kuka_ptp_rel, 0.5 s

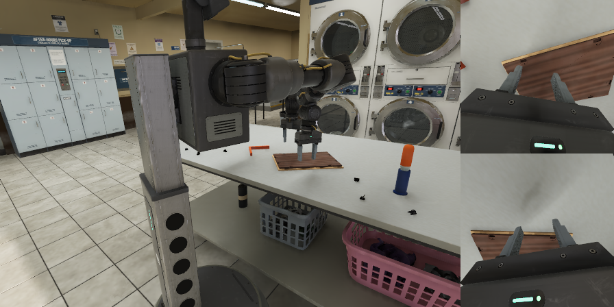R joints 92 -2 -115 75 -67 9 93, 543 -24 88, -2 0 -100, -97 25 2, 60. L joints 90 10 -114 49 -72 15 -18, 659 207 96, 0 0 -100, 51 -86 0, 60. Torso joints 732. Base. Camera -273 -791 492, 45 83 -32, 87 -49 -5

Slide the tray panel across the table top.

R: PTP_REL {A1 -3.89, A2 -7.03, A3 0.16, A4 -13.29, A5 -1.22, A6 1.19, A7 7.34}
L: PTP_REL {A1 -5.24, A2 -8.31, A3 -12.63, A4 -24.10, A5 3.67, A6 15.35, A7 13.08}
SET_torso({t1 -2.3})
